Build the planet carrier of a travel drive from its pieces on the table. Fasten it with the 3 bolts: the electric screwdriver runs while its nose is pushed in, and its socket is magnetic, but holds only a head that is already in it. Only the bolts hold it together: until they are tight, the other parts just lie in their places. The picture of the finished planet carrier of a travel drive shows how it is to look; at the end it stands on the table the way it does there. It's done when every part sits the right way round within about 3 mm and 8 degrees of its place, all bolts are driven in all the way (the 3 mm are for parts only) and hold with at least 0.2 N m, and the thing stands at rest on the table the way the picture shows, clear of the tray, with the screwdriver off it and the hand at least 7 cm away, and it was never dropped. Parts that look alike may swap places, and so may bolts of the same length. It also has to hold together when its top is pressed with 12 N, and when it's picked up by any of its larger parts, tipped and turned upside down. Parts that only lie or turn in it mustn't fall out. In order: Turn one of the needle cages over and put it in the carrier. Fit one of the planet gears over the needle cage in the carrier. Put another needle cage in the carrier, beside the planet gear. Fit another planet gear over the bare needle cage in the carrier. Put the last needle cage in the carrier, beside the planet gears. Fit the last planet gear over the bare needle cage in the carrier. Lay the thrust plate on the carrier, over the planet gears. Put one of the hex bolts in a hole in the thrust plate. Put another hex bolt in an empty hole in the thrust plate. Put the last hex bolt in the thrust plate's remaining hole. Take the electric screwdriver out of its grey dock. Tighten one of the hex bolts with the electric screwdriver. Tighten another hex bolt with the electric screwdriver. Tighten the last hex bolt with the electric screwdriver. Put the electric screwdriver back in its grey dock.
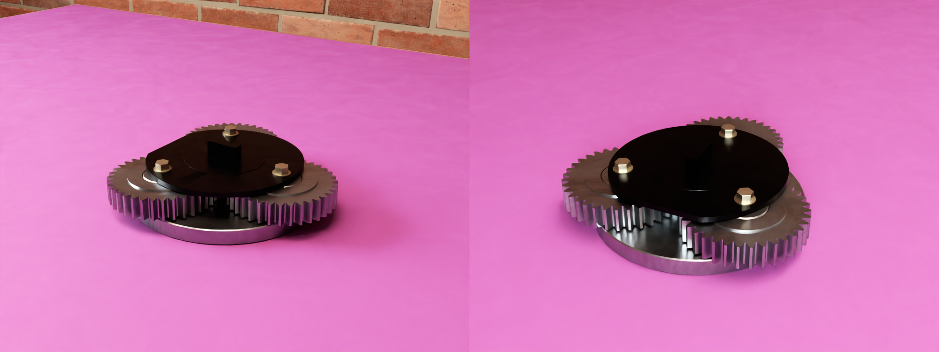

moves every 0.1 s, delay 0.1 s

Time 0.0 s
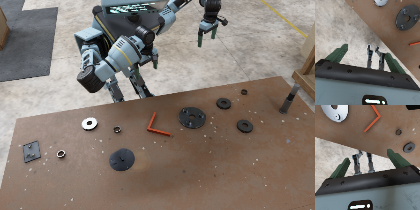C547 R486696496500600500427500432110e426673458 L569687553501600500427500432110e568634630

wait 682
R500500500500500500497
R497504498e494499499
R493509494500500500493e485497498
R487519488e472496497
R481529481500500500492e460497497
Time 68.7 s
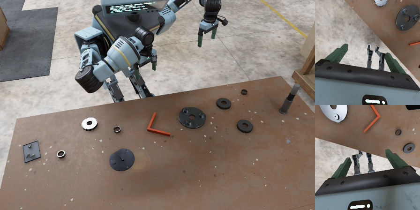C547 R484699494500600500427500432101e420672457 L569687553501600500427500432110e568634630

R477533477e456503498
R475533476500500500493
R475535477
R476535477500500500493
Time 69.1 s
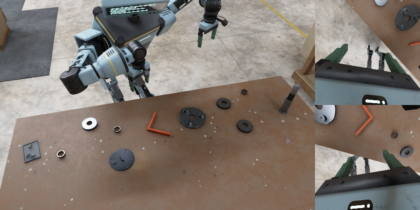C547 R474713484500600500427500432086e402677457 L569687553501600500427500432110e568635630

R476536477e463517505
R476535476500500500493
R475536476
R473537477500500500493
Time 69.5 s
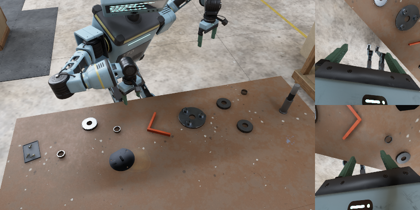C547 R463729474500600500427500431072e386684460 L569687553501600500427500432110e568633630

R474535478
R474537478499500500493
R475537478
R477534479
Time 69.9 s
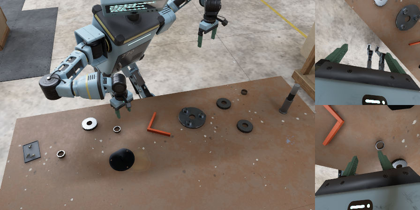C547 R451746464500600500427500431058e373689465 L569687553501600500427500432110e568633630

R482526483
R488518488
R494510494
R498504498500500500503
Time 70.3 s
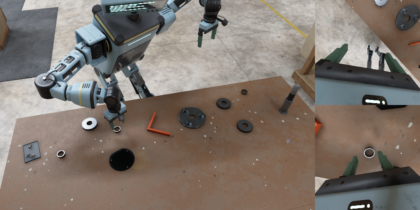C547 R445756458500600500427500431058e369690467 L569687553501600500427500432110e568633630

hold
R500500500500500500495
hold
hold
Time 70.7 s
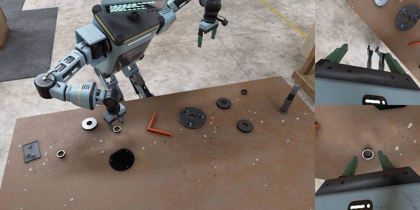C547 R444756458500600500427500431056e369690468 L569687553501600500427500432110e568633630

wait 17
R499501500
R497507502
R496514504
R497518505
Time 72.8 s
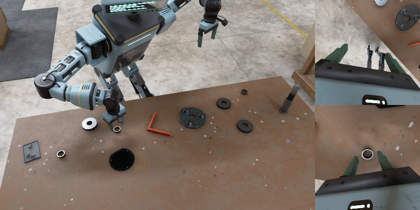C547 R443761459500600500427500431056e368691468 L569687553501600500427500432110e568633630

R498519504
R500517502
R500514501
R499508500
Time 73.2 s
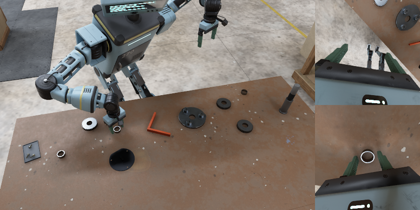C547 R443767459500600500427500431056e369693468 L569687553501600500427500432110e568633630

hold
R500500500
R501500500500501500469
hold
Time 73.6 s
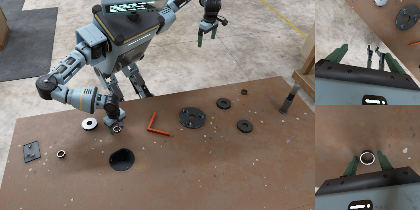C547 R443768459500600500427500432044e369693468 L569687553501600500427500432110e568633630

R500500500500500500500
hold
hold
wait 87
L500500499499501500500
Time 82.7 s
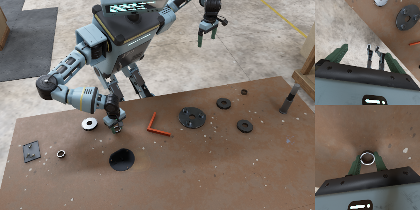C547 R443768459500600500427500432037e369693468 L569687553501600500427500432110e568633630

L501500498497502500500
L502499496496503500500
L502498495494504499500
L502498493493505499500e500501507
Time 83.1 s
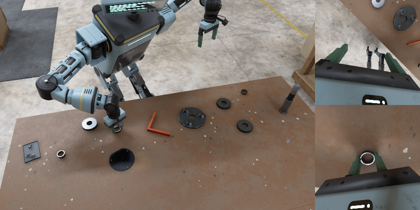C547 R443768459500600500427500432037e369693468 L570687551501600494424497435110e569634631

L503497492491506498500
L504496491489508498500
L505494490488509497500e501503513
L505493489487509496500
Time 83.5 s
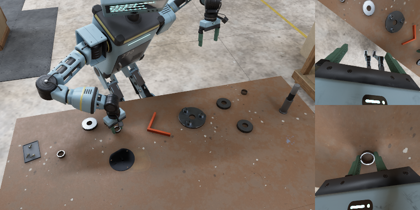C547 R443768459500600500427500432037e369693468 L572685547503598478417490445110e569636636

L505490488485510495500e500505516
L507487488483512494500
L509484490482513492500e500508522
L511480493480513489500e498507526
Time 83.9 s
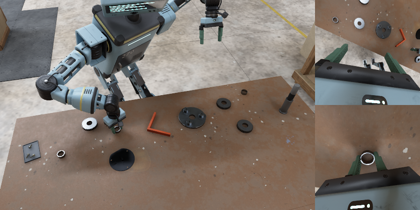C547 R443768459500600500427500432037e369693468 L575679542506587451407488467110e570638644

L514477498480513486500e497511531
L517477506481511485500e496514533
L520481513485508485500e495515533
L520486518490505487500e494515530
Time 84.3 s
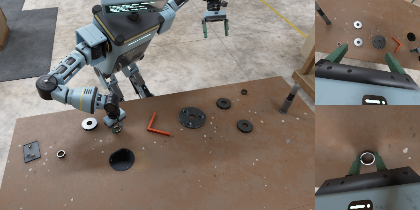C547 R443768459500600500427500432037e369693468 L583670545515569429402503483110e568644658

L519492521493502489500e494515528
L518497523495500490500e494516526
R500500500 L517501524497500491500e494517524
L516505524499500493500e495519521
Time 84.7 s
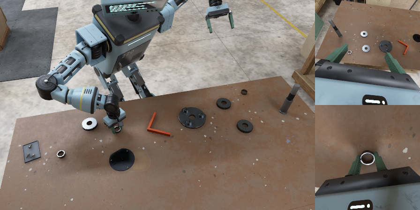C547 R443768459500600500427500432037e369693468 L590669554522562425403515483110e566651669

L514506522499500494500e496520519
L512508520499501493500e496521518
L509509517499502493500e497523515
L505510513499503494500e499524512
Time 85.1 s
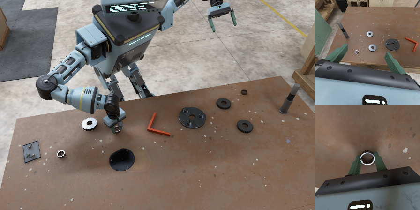C547 R443768460500600500427500432037e369693468 L595672563527558423404524485110e564661677

L503511508498504494500e501525509
L500511504498505493500e503526506
L497512500499506493500e504526502
L494512496499507493500e506525499
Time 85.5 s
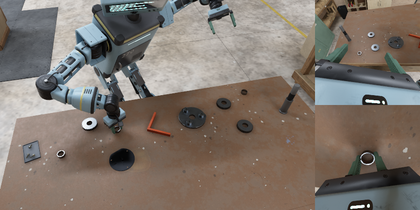C547 R443768460500600500427500432037e369693468 L595678565526553419407535492110e565673680

L492511492499509493500e507526496
L489507487499510492500
L486511484500510492500e511524489
Re500498500 L483504482498510490500e508512489
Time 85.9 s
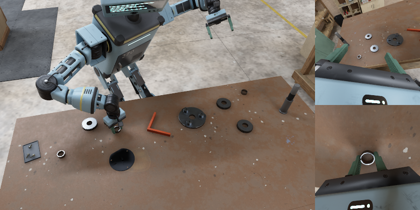C547 R443767460500600500427500432037e369692468 L591681560521549416411545504110e570685676

L481504479498511489500e510513485
L480502476498512488500e514516480
L481495472497513485500e514511477
L481490467495514481500e516509472
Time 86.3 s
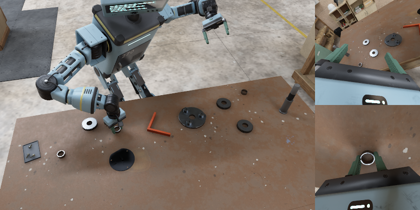C547 R443768460500600500427500432037e369693468 L583681550514543411423561517110e575691668

L484484463492513477500e514504472
L487481459489513474500e514505469
L488472457485513470500e513500468
L488471457484513466500e513499467
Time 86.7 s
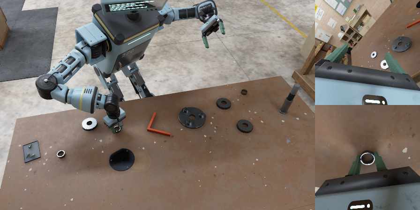C547 R443768460500600500427500432037e369692468 L576673532509524403457588518110e581692654

L485466458482512463500e511495467
L481467460481511461500e509493467
L476470464481511461500e507491469
L472476469483510462500e506491470
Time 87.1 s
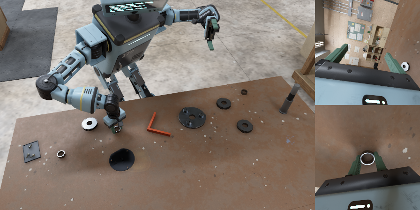C547 R443768459500600500427500432037e369693468 L566657512494492401521597491110e585689639

L468479473483510462500
L465485477484510463500
L464490481485509465500
L463496484486509466500
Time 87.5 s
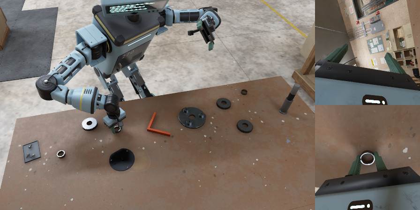C547 R443768459500600500427500432037e369693468 L552651504474480406561572468110e587684627

L462501487487510467500
L464505490488510469500
L466509492489509471500
L469512494490509473500
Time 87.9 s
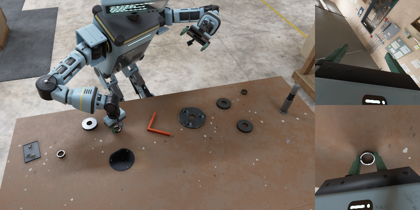C547 R443768459500600500427500432037e369693468 L536653499451481415580529447110e586677618

L472513496491509476500
L476514498492509478500
L479514499493508480500
L483513499494507483500
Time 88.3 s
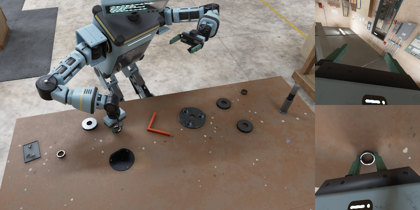C547 R443768459500600500427500432037e369693468 L525659498435490424576493436110e584672612

L486513500496506486500
L489511500497505488500
L492508501497504491500
L495506501498503494500
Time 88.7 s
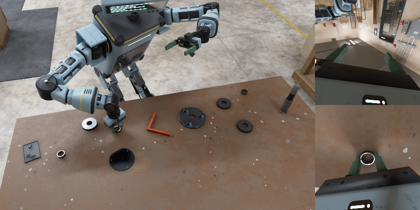C547 R443768459500600500427500432037e369693468 L520664498428499431567475430110e583670609

L497504500499502496500
hold
L500500500500500500500
hold
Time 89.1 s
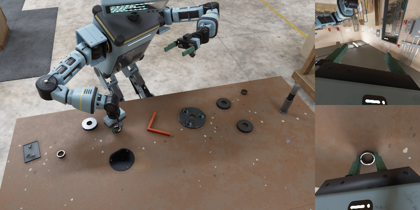C547 R443768459500600500427500432037e369693468 L519665498427500431566473430110e583669609

hold
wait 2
R500493500
R500484499
R501471500
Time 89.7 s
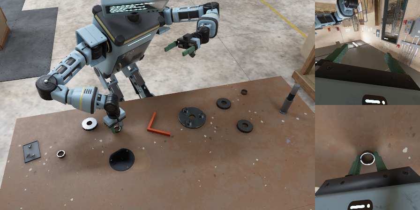C547 R443765459500600500427500432037e368693468 L519665498427500431566473430110e583669609

R504459501501500499500
R510454504504499495500e497487501
R518456507508498491500
R525461510510497488500
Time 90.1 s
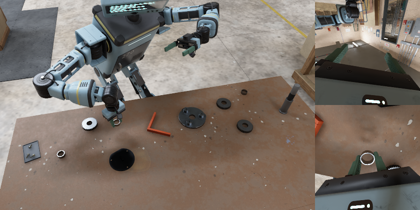C547 R447745461508600506428509431037e367688469 L519665498427500431566473430110e583669609

R528467513511497487500
R529469515512497486500
R528470517512497486500
R529469518512497486500
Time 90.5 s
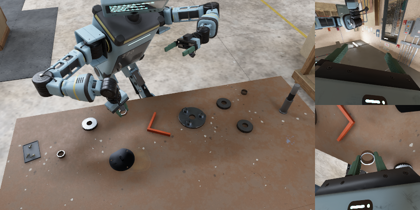C547 R458733466524595521435532431037e369687467 L519665498427500431566473430110e583669609

R529467518512497486500
R530466516512497485500
R530467514512498485500
R530467513511498486500e511497494
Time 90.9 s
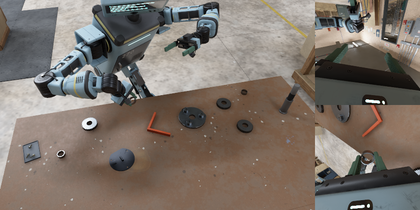C547 R471719474542582538447556436037e373687465 L519665498427500431566473430110e583669609

R530466513511498486500
R529464513511498485500
R529464512511498484500
R529465512511498485500
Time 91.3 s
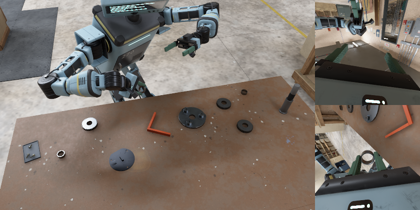C547 R484703479557564552464576446037e379686462 L519665498427500431566473430110e583669609

R529465512511499485500
R529465512510499485500
R528464511510499484500e518503495
R528463512511499484500
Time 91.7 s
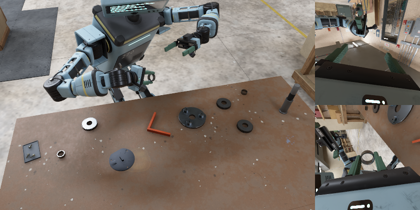C547 R497688485567541562484589458037e387688459 L519665498427500431566473430110e583669609

R528464513511499484500
R528466514511499485500
R527466513510499485500
R522472510508500488500
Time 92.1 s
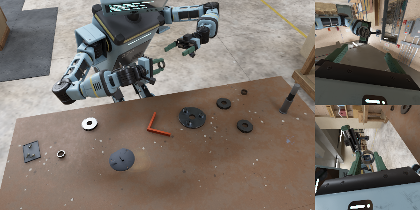C547 R509672490573514567506596473037e398692457 L519665498427500431566473430110e583669609

R515480507506500491500
R508488504504500495500e512510499
R503496501502500498500
hold
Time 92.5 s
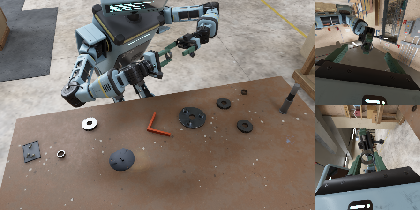C547 R515665493573500568517597481037e404696457 L519665498427500431566473430110e583669609

hold
hold
hold
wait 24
L499500499500500500480
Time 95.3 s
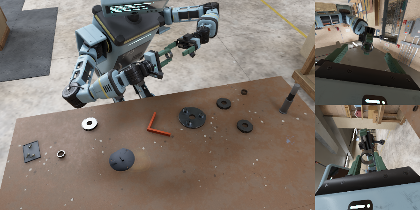C547 R515665493573500568518597481037e404696457 L519665498427500431566473430110e583669609

L497499497
L495498495500500500463
L494498494
L493499492500501500481
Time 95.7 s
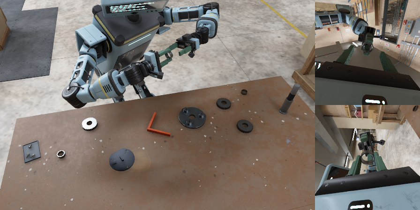C547 R515665493573500568518597481037e404696457 L517664496427500431566473430066e583669606

L491500491
L490501490
L490500490
L491500492
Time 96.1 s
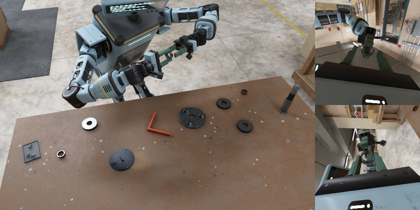C547 R515665493573500568518597481037e404696457 L513664491427500432565473429057e581669601

L494500496
hold
hold
L500500500500500500468
L500500500
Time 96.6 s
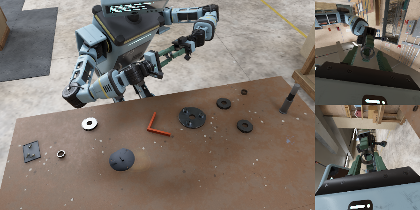C547 R515665493573500568518597481037e404696457 L512664491427500432565473429057e581669600

hold
hold
hold
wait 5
R500500500500500500520
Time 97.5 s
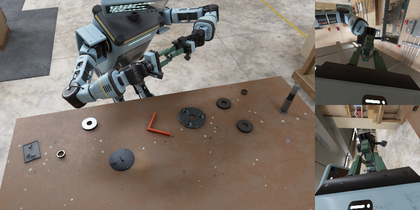C547 R515665493573500568518597481037e404696457 L512664490427500432566473429037e581669600

hold
hold
hold
hold
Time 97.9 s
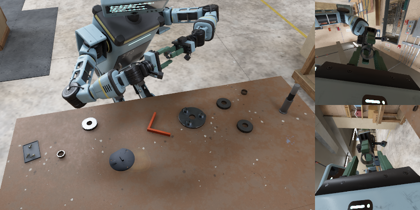C547 R515665493573500568518597481057e404696457 L512664491427500432565473429037e581669600

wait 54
R498500498 L503500502e501497503
R492500493e496506502 L508500507
R484500486499500500500 L513505510501500499500
R477505478499500502500 L515516509505500495500
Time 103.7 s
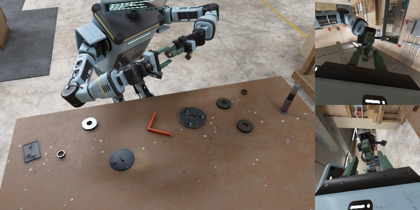C547 R512665491573500568517597481057e401698457 L514665492427501432566473429037e582669603

R473502475496500503500 L514519506507500491500e497477510
R475510477493500508500 L511529502511500489500
R481512481490500511500 L509533499512500487500
R487514486489499512500 L509534498512500486500
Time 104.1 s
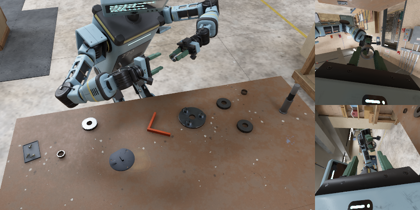C547 R501668480573515567507596471057e393694458 L520677494428522434561474425037e579659605

R491515490488499513500 L510536497513500486500
R493516492487500513500 L509536496513500487500
R493516492488500513500 L509535496512499487500e483476484
R492516491488500513500 L509534498512500486500e484479484
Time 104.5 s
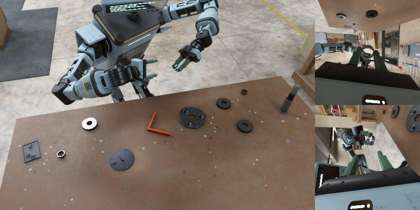C547 R497674476568537563492590456057e394689458 L524691493434545439557476421037e574649600

R492515490488500513500 L509533499513500486500e487488483
R492514490488500513500 L508534499513500486500e488494482
R492515491488500513500 L507535499512500487500e488497481
R491514490487500513500 L508533499512500487500e489499480
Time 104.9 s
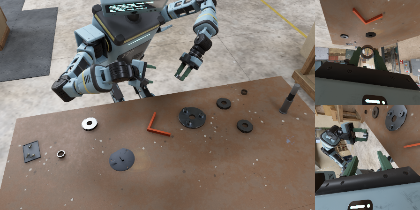C547 R494681472558560555475577442057e396684457 L527706492446568450552480417037e568646592

R491514490487500513500 L508534499512500486500e489502478
R492513490488500513500 L510535499512500486500e489505477
R492512489488500512500 L511536499512499487500e490509476
R491512489488500512500e505486500 L511535499512499487500e490511476
